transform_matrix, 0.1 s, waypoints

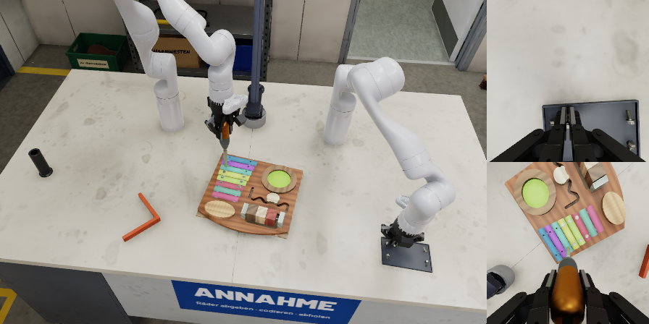R 287 -75 212, 1 2 -100, 77 -64 0, 34. L 526 496 30, -19 3 -98, 14 99 0, 4. Camera 1191 87 1103, -65 -7 -75, -11 99 0
right matrix: 0.643 0.766 0.008 0.287 0.766 -0.643 0.017 -0.075 0.018 -0.005 -1.000 0.212; gripper: 0.034
left matrix: -0.972 0.142 -0.188 0.526 0.140 0.990 0.027 0.496 0.190 0.000 -0.982 0.030; gripper: 0.004

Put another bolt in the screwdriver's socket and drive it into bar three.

right matrix: 0.647 0.763 -0.001 0.288 0.763 -0.647 0.004 -0.075 0.003 -0.003 -1.000 0.208; gripper: 0.000
left matrix: -0.971 0.142 -0.190 0.525 0.139 0.990 0.028 0.496 0.192 0.001 -0.981 0.068; gripper: 0.000
